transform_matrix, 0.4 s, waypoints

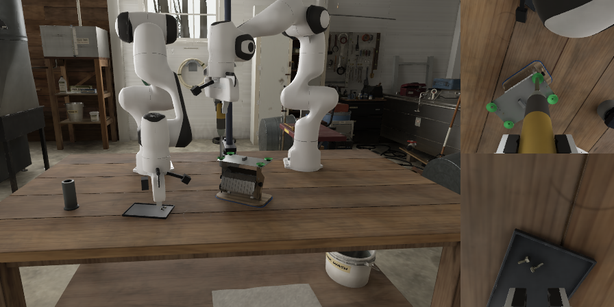R 494 -282 41, 0 0 -100, 98 17 0, 19. L 386 -66 330, 0 0 -100, -93 -38 0, 32. Camera 1491 -138 473, -96 9 -27, 9 100 1
right matrix: -0.174 0.985 0.000 0.494 0.985 0.174 -0.001 -0.282 -0.001 0.000 -1.000 0.041; gripper: 0.019
left matrix: 0.380 -0.925 -0.003 0.386 -0.925 -0.380 -0.002 -0.066 0.001 0.003 -1.000 0.330; gripper: 0.032

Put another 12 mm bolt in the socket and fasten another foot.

right matrix: -0.174 0.985 0.000 0.494 0.985 0.174 0.004 -0.281 0.004 0.001 -1.000 0.042
left matrix: 0.379 -0.925 -0.003 0.383 -0.925 -0.379 0.001 -0.066 -0.002 0.003 -1.000 0.329; gripper: 0.001
